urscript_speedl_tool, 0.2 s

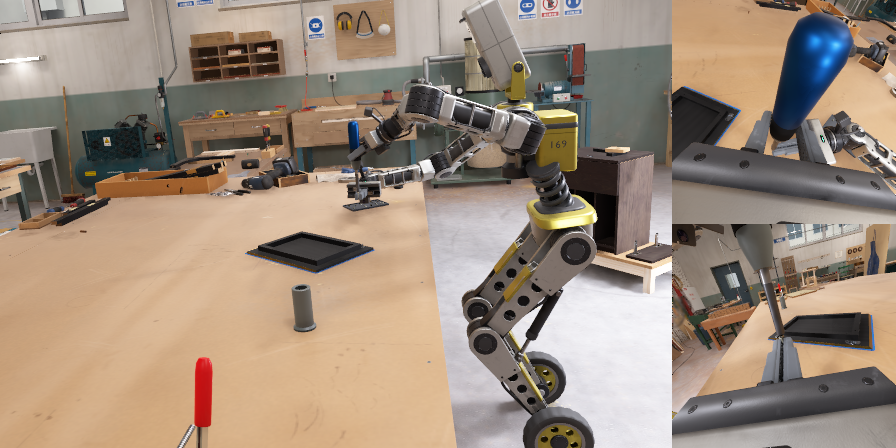R 40 420 1887, -22 1 -98, -98 0 22, 2. L 39 285 1877, -71 54 45, 53 0 85, 35. Base. Camera 521, -2 26 97, 100 8 0

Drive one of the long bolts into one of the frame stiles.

speedl(in_tool([0.000, 0.000, 0.000, 0.00, 0.00, 0.00]), a=5) # right
rq_move(244) # right
speedl(in_tool([-0.017, 0.001, 0.013, 0.00, 0.00, 0.00]), a=5) # left
rq_move(198) # left
set_base([0.000, 0.000, 0.00])
